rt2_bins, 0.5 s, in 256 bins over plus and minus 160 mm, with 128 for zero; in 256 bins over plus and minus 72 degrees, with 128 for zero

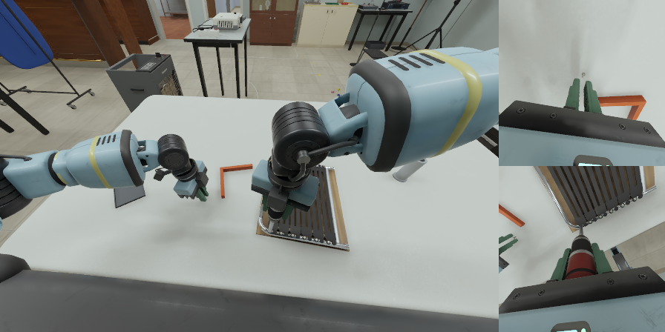R 372 -40 176, -4 2 -100, -34 -94 -1, 37. L 473 187 30, -2 -18 -98, 99 -11 0, 10. Base. Head 5 50. Camera 197 7 530, 64 5 -76, 8 -100 0

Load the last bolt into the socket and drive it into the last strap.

0 128 128 128 128 128 128 197 128 127 115 128 128 128 232 128 128 128 128 128
